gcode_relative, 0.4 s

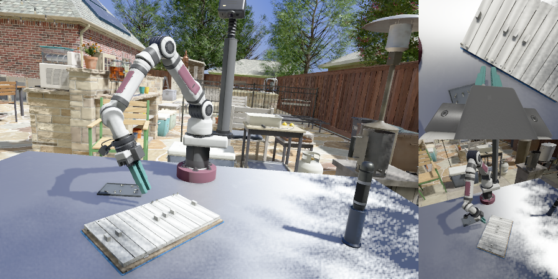R 311 -139 63, -6 41 -91, 94 -28 -18, 11. Camera 1064 57 396, -98 -1 -21, -3 100 7

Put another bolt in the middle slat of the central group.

G91 G1 X-7.9 Y-14.1 Z5.9 A2.0 B9.7 C-12.4 S11.1
